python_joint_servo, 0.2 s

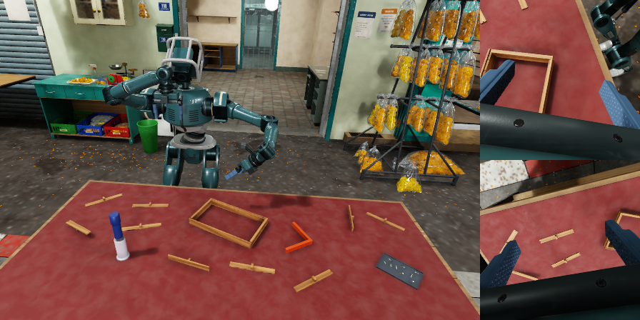R joints 112 13 -69 94 -65 113 -91, 353 -7 1157, 0 0 -100, 0 100 0, 110. L joints 79 61 -81 67 -49 91 -114, 489 332 936, -13 -71 -70, -89 39 -24, 110. Torso joints 348. Base. Camera 1646 427 1625, -88 -5 -47, -8 100 3
right.servo_j([1.952, 0.227, -1.210, 1.633, -1.139, 1.964, -1.580])
right.gripper.move(0.110)
left.servo_j([1.385, 1.065, -1.414, 1.175, -0.851, 1.593, -1.987])
left.gripper.move(0.110)
torso.move(0.348)
base.move(0.000, 0.000, 0.000)

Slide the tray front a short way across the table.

right.servo_j([1.939, 0.233, -1.216, 1.652, -1.148, 1.951, -1.574])
left.servo_j([1.451, 0.978, -1.552, 1.107, -0.890, 1.565, -1.958])
torso.move(0.355)
